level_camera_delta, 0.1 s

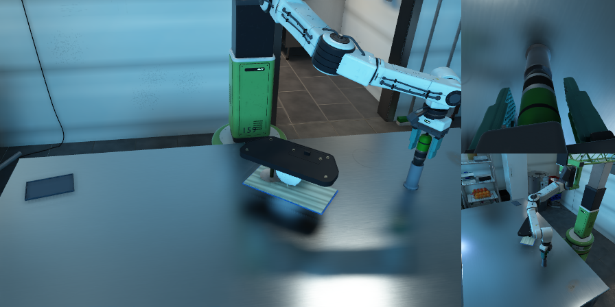R 600 700 1092, -1 100 1, 60 1 -80, 56. Base. Camera 844, 0 55 84, 100 0 0

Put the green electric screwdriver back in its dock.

R499471500
